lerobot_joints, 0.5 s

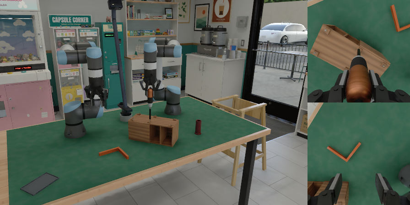R joints -11 -19 108 89 90 39, 430 -356 330, 0 0 -100, -76 -64 0, 55. L joints 37 10 80 90 90 17, 437 -25 342, 0 0 -100, -34 -94 0, 33. Camera 1676 -737 758, -81 48 -32, 51 86 0
{"right_j1.pos": -11.0, "right_j2.pos": -19.3, "right_j3.pos": 108.4, "right_j4.pos": 89.0, "right_j5.pos": 89.9, "right_j6.pos": 38.8, "right_grip.pos": 64, "left_j1.pos": 36.5, "left_j2.pos": 10.3, "left_j3.pos": 79.6, "left_j4.pos": 89.9, "left_j5.pos": 90.2, "left_j6.pos": 16.7, "left_grip.pos": 39}

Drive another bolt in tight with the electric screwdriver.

{"right_j1.pos": -11.0, "right_j2.pos": -19.3, "right_j3.pos": 108.4, "right_j4.pos": 88.9, "right_j5.pos": 89.9, "right_j6.pos": 38.8, "right_grip.pos": 64, "left_j1.pos": 36.7, "left_j2.pos": 9.5, "left_j3.pos": 81.7, "left_j4.pos": 91.1, "left_j5.pos": 90.2, "left_j6.pos": 16.8, "left_grip.pos": 0}
